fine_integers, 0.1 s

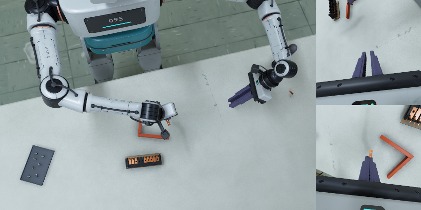R 445 118 84, -11 29 -95, 6 -95 -30, 0. L 447 394 90, 10 -58 -81, -95 19 -26, 14. Base. Camera 727 7 1278, -27 7 -96, 22 97 1
44501,11795,8356,-28343,-1075,1421,0,44672,39411,9000,16528,-21894,8039,1390,0,0,0

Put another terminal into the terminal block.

47154,7931,7579,-29619,-359,-638,0,45351,44390,8159,18406,-21433,6656,1390,-16,0,0
